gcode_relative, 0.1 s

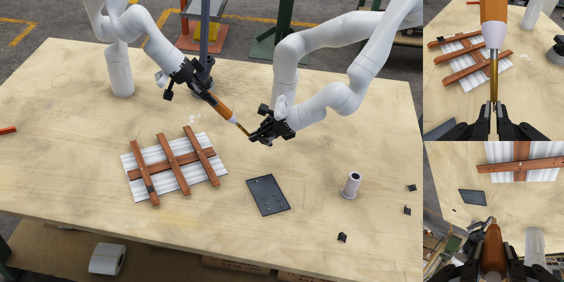R 355 108 271, -5 67 -74, -87 -39 -29, 30. L 346 261 132, -10 -70 -70, -99 4 11, 8. Camera 1254 307 1014, -69 -15 -71, -21 98 0

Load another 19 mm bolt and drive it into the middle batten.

T1 G91 G1 X0.1 Y-0.7 Z1.2 A0.0 B0.0 C0.0 S0.0
T2 G91 G1 X0.7 Y4.8 Z4.4 A0.0 B0.0 C0.4 S9.0
